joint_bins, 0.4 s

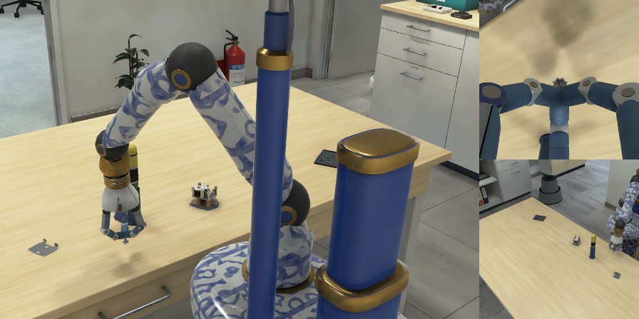R joints -54 28 -28 116 14 41 -14, 410 189 62, 0 -7 -100, 85 52 -4, 0, tips 0 -6 133, 7 4 133, -5 3 134. Torso joints 456. Base. Camera -746 758 884, 71 -56 -43, -61 -79 3

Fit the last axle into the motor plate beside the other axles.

124 112 112 134 123 138 158 0 128 128 128 128 128 128 128 128 128 128 128 128 128
